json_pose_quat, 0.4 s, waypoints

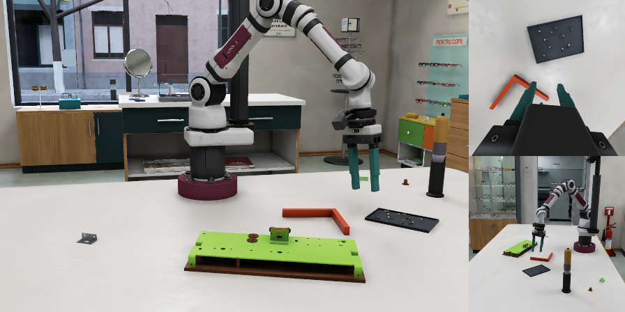R 348 305 98, 11 8 -99, 91 39 13, 43. Camera 1318 -231 385, -95 22 -20, 23 97 1
{"arm": {"position": [0.348, 0.305, 0.098], "rotation": [0.021, 0.547, 0.835, 0.063], "gripper": 0.043}}

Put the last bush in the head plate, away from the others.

{"arm": {"position": [0.253, 0.439, 0.097], "rotation": [-0.019, 0.602, 0.790, 0.115]}}
